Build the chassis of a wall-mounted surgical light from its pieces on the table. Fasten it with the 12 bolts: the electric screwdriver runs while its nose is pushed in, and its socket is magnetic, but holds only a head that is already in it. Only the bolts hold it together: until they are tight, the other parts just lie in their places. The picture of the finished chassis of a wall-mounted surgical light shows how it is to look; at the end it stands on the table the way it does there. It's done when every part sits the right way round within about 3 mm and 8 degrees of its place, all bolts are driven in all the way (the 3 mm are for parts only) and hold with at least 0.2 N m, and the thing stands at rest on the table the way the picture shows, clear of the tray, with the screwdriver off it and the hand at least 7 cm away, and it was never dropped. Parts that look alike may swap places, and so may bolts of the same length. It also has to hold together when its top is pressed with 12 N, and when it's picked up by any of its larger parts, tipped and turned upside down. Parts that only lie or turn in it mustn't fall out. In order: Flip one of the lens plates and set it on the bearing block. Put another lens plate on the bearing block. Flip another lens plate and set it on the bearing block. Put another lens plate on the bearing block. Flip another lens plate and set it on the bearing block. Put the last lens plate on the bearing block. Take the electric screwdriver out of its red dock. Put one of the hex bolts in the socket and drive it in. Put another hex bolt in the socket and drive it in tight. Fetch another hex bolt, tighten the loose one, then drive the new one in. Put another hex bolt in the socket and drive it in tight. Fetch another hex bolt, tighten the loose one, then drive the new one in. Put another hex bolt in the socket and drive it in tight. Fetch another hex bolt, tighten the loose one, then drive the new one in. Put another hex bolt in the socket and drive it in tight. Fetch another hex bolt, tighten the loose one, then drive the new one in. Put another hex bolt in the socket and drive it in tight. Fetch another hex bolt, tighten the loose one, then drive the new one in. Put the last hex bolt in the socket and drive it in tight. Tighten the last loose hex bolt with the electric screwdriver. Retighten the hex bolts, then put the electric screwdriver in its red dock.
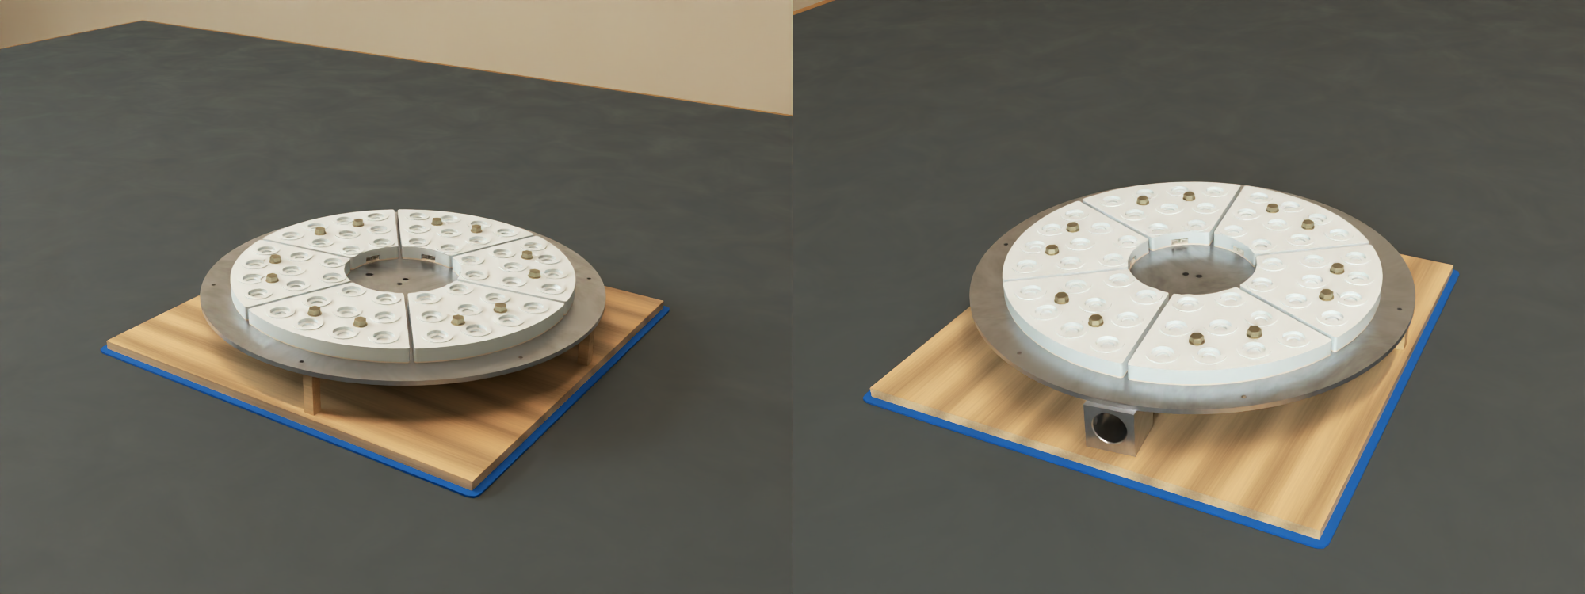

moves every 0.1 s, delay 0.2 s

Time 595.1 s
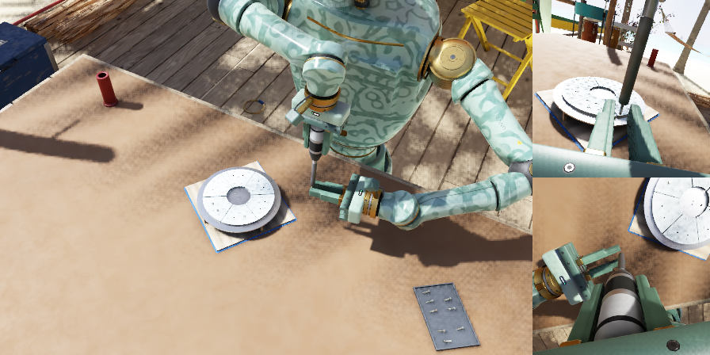C549 R527682430501600500414500551033e480625486 L526714430408508539539501592014e647693420

L514499494499500499497
R499499501 L518500490499500498500
R495500500 L522501484499499494500
R488502499 L525503479498498490500e515475501
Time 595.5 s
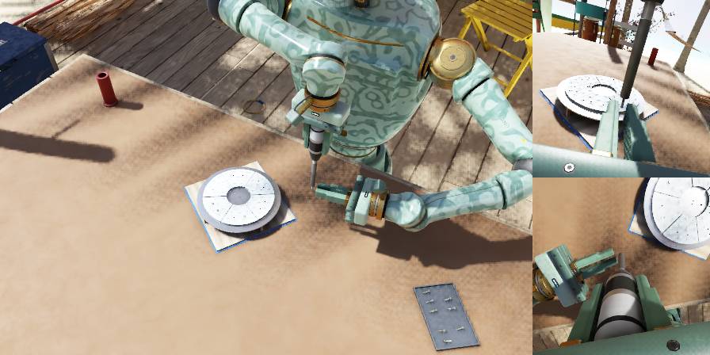C549 R527682430501600500414500551033e479625486 L531714428408509539539501592007e649692421

R478504497 L525505474497497486500
R468506496 L523508471497496484500
R460508494 L522509469497495483500
R454510494 L523509468497495482500
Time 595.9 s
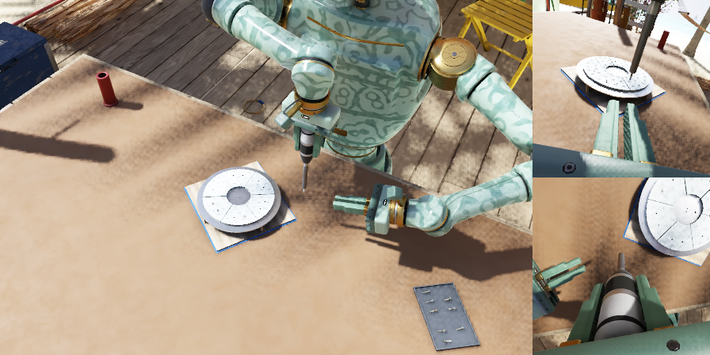C549 R520683429501600500414500551033e476626487 L540716418410525535536498593007e655683422

R452510493 L523508468497496482500
R451510493 L524508468497496482500
R452511493 L524508469497496481500
R454511493 L525508469496496481500e497485496
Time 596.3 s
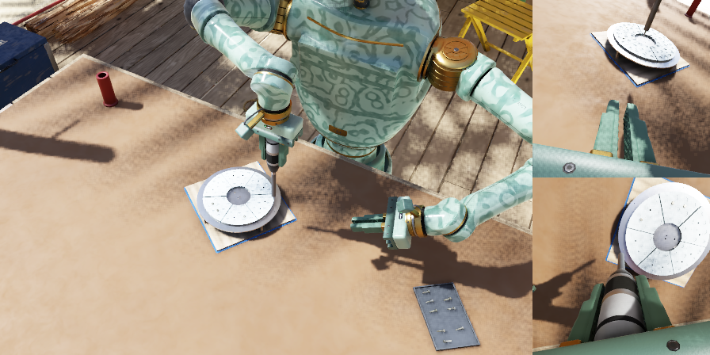C549 R501688427501600500414501551033e466632490 L549720405417548528528494596007e658675422

R461511494 L525508469496495482500
R470512496 L525507469496495482500
R481512497 L525507469496495482500
R490511499 L525507469495495482500
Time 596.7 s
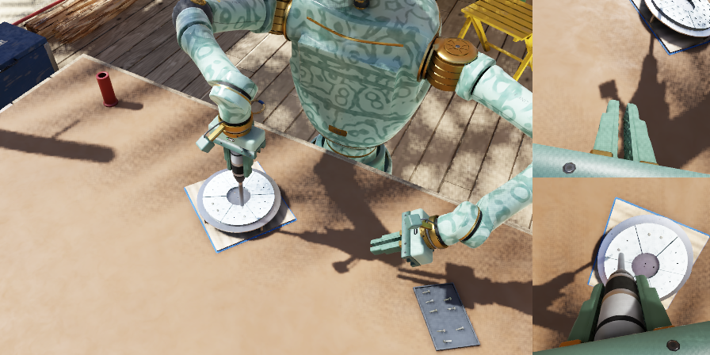C549 R483693424501600500414500551033e458638493 L560723391430569519520493598007e657669421

R496508500 L526507469495494483500
R500505501 L526507469495494483500
R501503500 L526507469495494483500
R501502500 L526506469494494483500e487490492
